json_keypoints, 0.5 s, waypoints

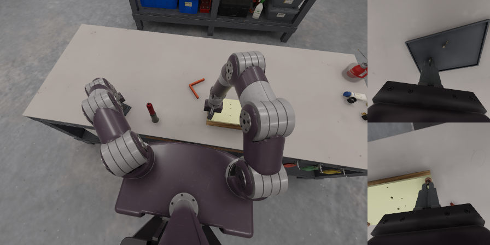R 425 -83 130, -1 0 -100, 0 100 0, 5. L 448 531 17, 11 12 -99, -74 68 0, 2. Base. Camera 1 12 940, 39 6 -92, 16 -99 0
{"right": {"points": [426.6, -82.4, 250.2, 425.2, -95.2, 130.3, 425.2, -70.7, 130.1]}, "left": {"points": [434.8, 517.1, 135.5, 439.8, 538.6, 17.1, 455.8, 523.9, 17.1]}, "base": [0.0, 0.0, 0.000]}

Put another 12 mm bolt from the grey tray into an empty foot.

{"right": {"points": [422.7, -84.4, 243.9, 424.8, -91.8, 123.8, 424.8, -71.7, 124.2]}, "left": {"points": [434.7, 516.9, 135.0, 440.3, 538.0, 16.6, 455.2, 524.3, 16.6]}}
